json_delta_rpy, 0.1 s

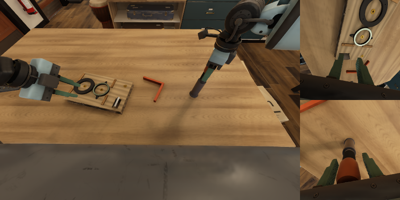R 532 -243 158, 0 0 -100, 86 -51 0, 58. L 426 285 173, 32 -31 -90, 91 -15 38, 30. Base. Camera 197 1 489, 51 1 -86, 1 -100 0

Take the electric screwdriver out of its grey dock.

{"right": {"position": {"x": 0.0, "y": 0.4, "z": -0.8}}}
